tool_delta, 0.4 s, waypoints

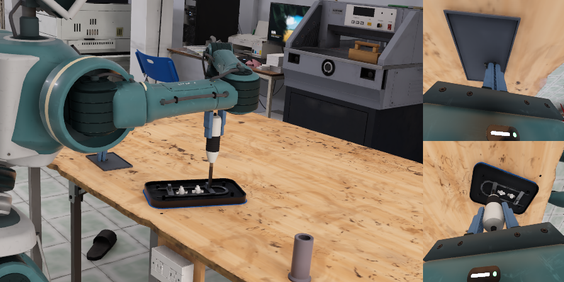R 33 409 1479, 0 100 1, -67 0 -74, 37. L -311 575 1708, -12 96 24, -91 0 -42, 2. Base. Camera 592, 2 28 96, 100 -6 0

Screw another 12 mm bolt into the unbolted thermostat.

R500500505500500501463 L500500500501500502501 B500500500
